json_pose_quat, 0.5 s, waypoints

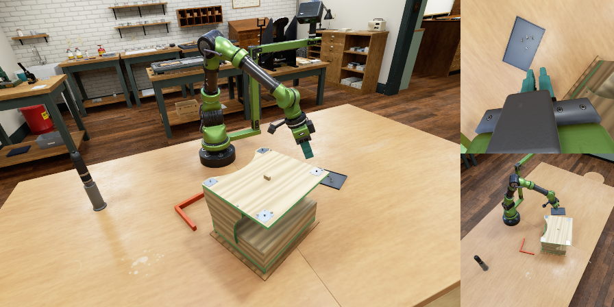R 350 241 900, 15 32 -94, 91 -42 0, 12. Camera 957 -238 1350, -83 26 -50, 35 93 -9
{"arm": {"position": [0.350, 0.241, 0.900], "rotation": [0.097, -0.829, -0.530, -0.151], "gripper": 0.012}}

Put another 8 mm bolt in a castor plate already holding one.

{"arm": {"position": [0.352, 0.336, 0.823], "rotation": [0.168, -0.833, -0.356, -0.390]}}
